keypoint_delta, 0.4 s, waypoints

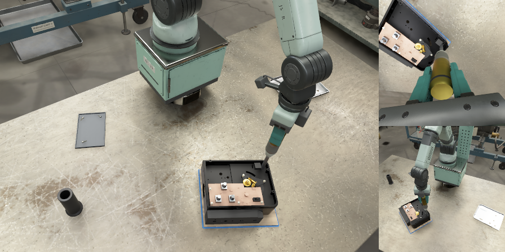R 282 590 430, 8 100 -3, 57 -2 82, 33. Camera 829, 6 80 60, 100 -8 0

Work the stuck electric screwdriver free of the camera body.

R497508497520501534482501479
